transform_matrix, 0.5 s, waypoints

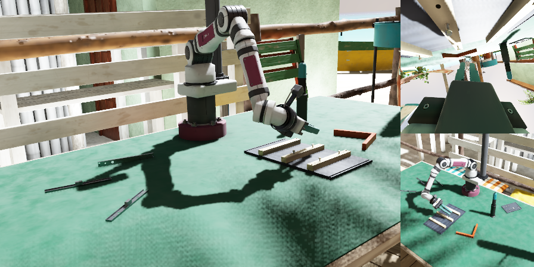R 408 94 75, -12 92 -38, -95 1 32, 11. Camera 1165 -850 396, -78 56 -26, 60 80 -5
matrix: -0.294 -0.948 -0.123 0.408 -0.403 0.006 0.915 0.094 -0.867 0.319 -0.384 0.075; gripper: 0.011

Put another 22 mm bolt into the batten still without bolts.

matrix: -0.393 -0.748 -0.535 0.359 -0.757 -0.067 0.650 0.234 -0.521 0.661 -0.540 0.086
